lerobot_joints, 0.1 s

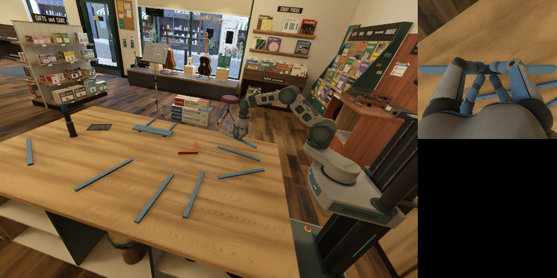R joints 53 -26 51 73 0 56 -136, 589 -352 58, 0 0 -100, -32 95 0, 20, tips 0 -20 157, 20 0 158, 0 20 157, -20 0 158. Torso joints 565. Base. Camera 589 825 695, 16 -84 -51, -96 -25 10
{"j1.pos": 53.3, "j2.pos": -26.4, "j3.pos": 51.4, "j4.pos": 72.9, "j5.pos": -0.1, "j6.pos": 55.9, "j7.pos": -135.7, "grip.pos": 13, "thumb_x.pos": 0.0, "thumb_y.pos": -19.8, "thumb_z.pos": 157.1, "index_x.pos": 19.9, "index_y.pos": 0.0, "index_z.pos": 157.7, "middle_x.pos": 0.0, "middle_y.pos": 19.6, "middle_z.pos": 157.4, "ring_x.pos": -19.8, "ring_y.pos": 0.0, "ring_z.pos": 157.6, "t1.pos": 564.5, "forward.pos": 0.0, "left.pos": 0.0, "turn_left.pos": 0.0}

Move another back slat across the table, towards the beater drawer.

{"j1.pos": 53.2, "j2.pos": -26.2, "j3.pos": 53.9, "j4.pos": 72.7, "j5.pos": 0.2, "j6.pos": 53.3, "j7.pos": -135.8, "grip.pos": 4, "thumb_x.pos": 0.0, "thumb_y.pos": 0.5, "thumb_z.pos": 146.2, "index_x.pos": -11.4, "index_y.pos": 0.0, "index_z.pos": 137.8, "middle_x.pos": 0.0, "middle_y.pos": -10.7, "middle_z.pos": 138.4, "ring_x.pos": 10.6, "ring_y.pos": 0.0, "ring_z.pos": 139.2, "t1.pos": 564.6, "forward.pos": 0.1, "left.pos": 0.0, "turn_left.pos": 0.0}
